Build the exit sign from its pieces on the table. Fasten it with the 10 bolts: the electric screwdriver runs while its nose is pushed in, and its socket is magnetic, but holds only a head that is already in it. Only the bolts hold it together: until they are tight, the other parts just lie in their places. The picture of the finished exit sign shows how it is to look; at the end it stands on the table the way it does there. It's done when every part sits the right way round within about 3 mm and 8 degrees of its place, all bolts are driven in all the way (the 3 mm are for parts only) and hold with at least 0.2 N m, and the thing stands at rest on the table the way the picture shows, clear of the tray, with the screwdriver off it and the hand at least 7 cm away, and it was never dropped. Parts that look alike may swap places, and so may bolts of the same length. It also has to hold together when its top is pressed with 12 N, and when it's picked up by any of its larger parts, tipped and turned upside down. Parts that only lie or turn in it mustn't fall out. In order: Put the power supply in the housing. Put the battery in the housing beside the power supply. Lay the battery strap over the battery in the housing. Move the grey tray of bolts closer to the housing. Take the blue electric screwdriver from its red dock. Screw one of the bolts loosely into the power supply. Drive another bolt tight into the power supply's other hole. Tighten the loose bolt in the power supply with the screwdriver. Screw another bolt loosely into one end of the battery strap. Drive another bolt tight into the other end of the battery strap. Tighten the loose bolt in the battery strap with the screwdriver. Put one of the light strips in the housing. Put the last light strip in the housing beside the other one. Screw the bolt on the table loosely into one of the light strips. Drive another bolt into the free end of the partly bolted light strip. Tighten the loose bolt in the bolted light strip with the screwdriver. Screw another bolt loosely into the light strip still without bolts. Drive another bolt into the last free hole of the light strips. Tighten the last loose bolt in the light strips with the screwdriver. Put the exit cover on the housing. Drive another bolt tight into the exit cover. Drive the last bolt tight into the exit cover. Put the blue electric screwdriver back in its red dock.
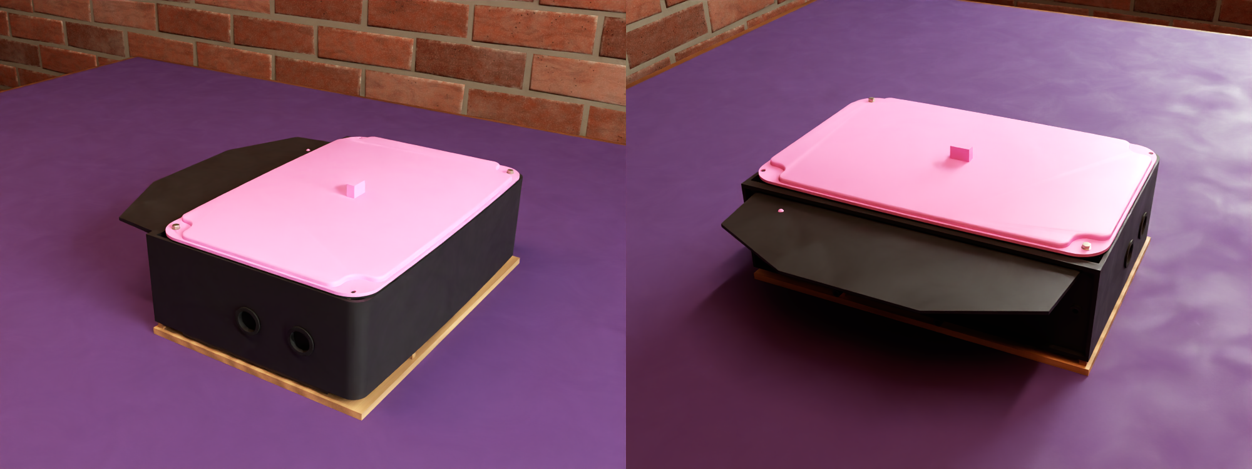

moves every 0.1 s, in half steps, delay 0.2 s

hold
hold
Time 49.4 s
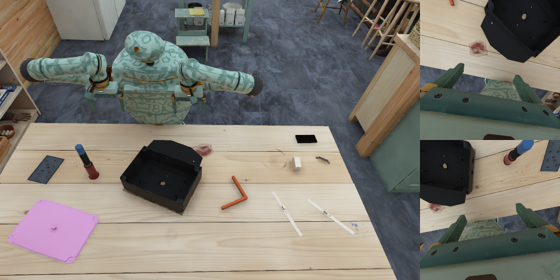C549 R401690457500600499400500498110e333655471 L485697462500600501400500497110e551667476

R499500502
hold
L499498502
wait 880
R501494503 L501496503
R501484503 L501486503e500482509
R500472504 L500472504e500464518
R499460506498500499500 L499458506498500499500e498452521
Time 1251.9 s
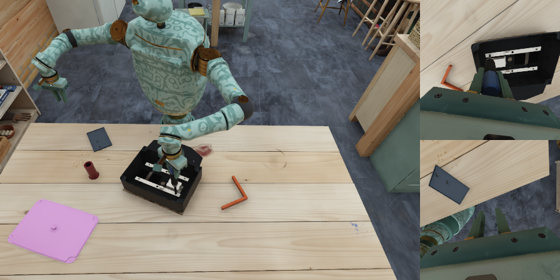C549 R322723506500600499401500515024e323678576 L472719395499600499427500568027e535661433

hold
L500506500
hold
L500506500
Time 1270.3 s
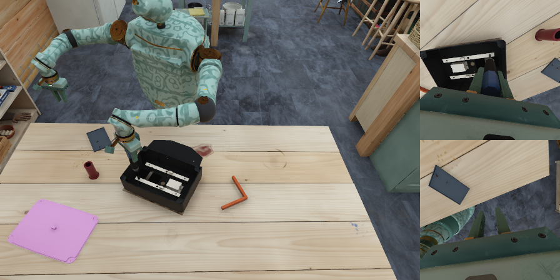C549 R322723505500600499401500515024e323678576 L429719413500600499427500568027e500659428

L500498500
hold
hold
hold
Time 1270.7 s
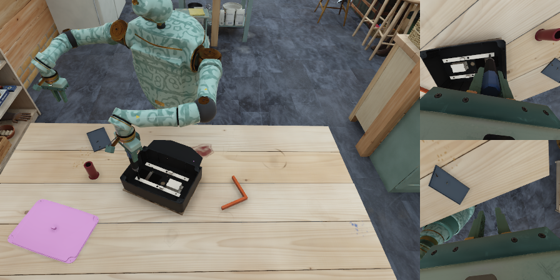C549 R322723505500600499401500515024e323678576 L429719413499600499427500568027e500659428

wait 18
L499496502
L499490502
L500478500
L502458501
L504438502
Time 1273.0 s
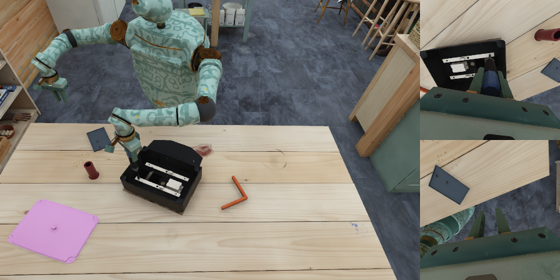C549 R322723505500600499401500515024e323678576 L429716413499600499427500568027e500658428

L504420502
L502414501
L500426500
L499448502
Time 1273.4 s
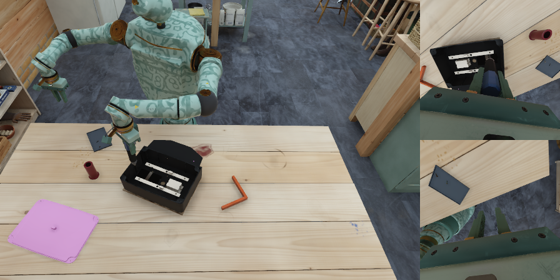C549 R322723505500600499401500515024e323678576 L429699413499600499427500568027e501649428

L499474502
hold
hold
hold
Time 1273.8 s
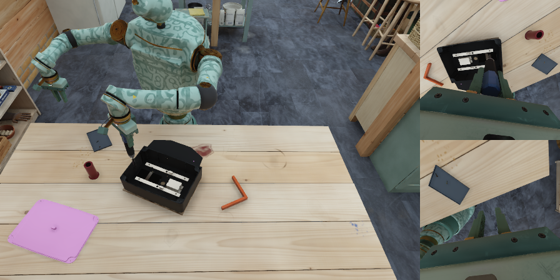C549 R322723505500600499401500515024e323678576 L429695413499600499427500568027e500645429

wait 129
B500499502
B502495511
B505489527
B508483543
B510477555
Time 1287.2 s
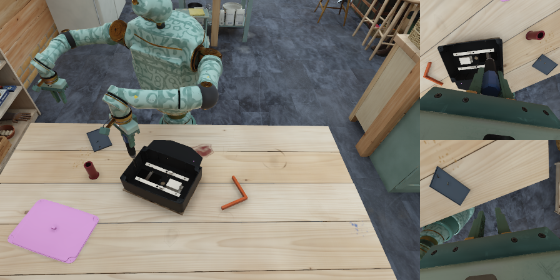C549 R322723500500600499401500511024e320678571 L432695413499600499424500565027e502645431

B511474562
B512474564
B511476560
B509479550
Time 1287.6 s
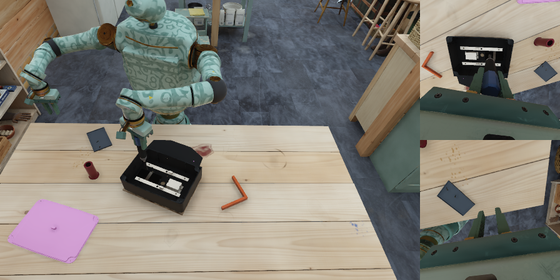C549 R321723474500600499400500491024e306678546 L447695410499600499413500549027e511645441

B506485535
B503492518
B501495511
B501490520
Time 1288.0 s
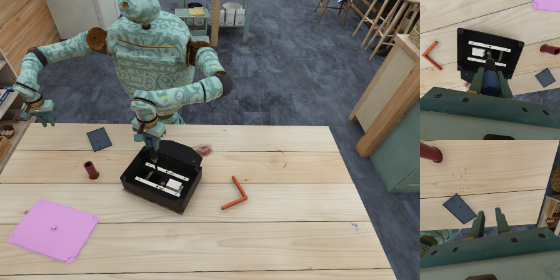C549 R323723462500600499402500482024e301678530 L453695410499600499409500541027e516645448

B501482536
B502476550
B502472560
B502470564
